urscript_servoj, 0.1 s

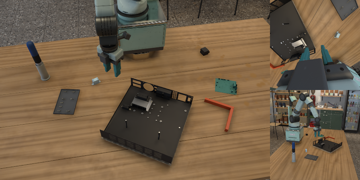R joints 37 27 19 127 -18 29 40, 349 -166 198, -1 0 -100, -70 -72 1, 41. Camera 1050 -164 892, -64 8 -76, 15 99 -2
servoj([0.6517, 0.4746, 0.3326, 2.2131, -0.3210, 0.4994, 0.7060])
rq_move(143)

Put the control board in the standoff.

servoj([0.5385, 0.5144, 0.3553, 2.2049, -0.3834, 0.4802, 0.6843])
